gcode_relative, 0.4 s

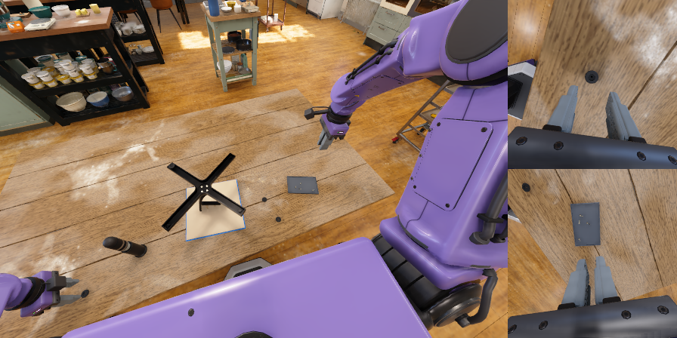R 461 -380 282, 1 0 -100, 98 -17 1, 13. L 256 558 69, -1 0 -100, 94 34 -1, 41. Base. Camera 119 -19 750, 54 -15 -83, -27 -96 0

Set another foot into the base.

T2 G91 G1 X-0.1 Y-1.0 Z-14.8
